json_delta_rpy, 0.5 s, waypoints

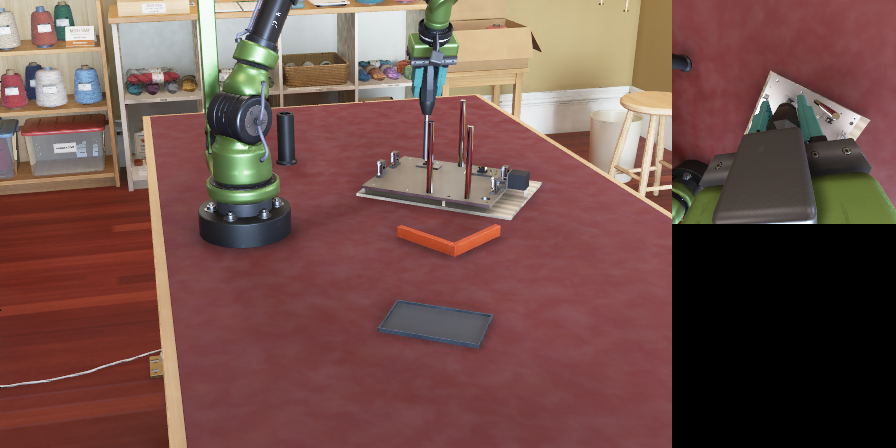R 419 225 190, 2 38 -93, 100 -7 -1, 37. Camera -162 -1522 617, 20 91 -37, 98 -22 -1

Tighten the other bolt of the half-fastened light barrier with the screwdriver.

{"arm": {"position": {"x": -0.2, "y": 0.2, "z": -1.0}, "rotation": {"roll": -0.1, "pitch": 0.0, "yaw": 0.0}, "grip": 0.22}}
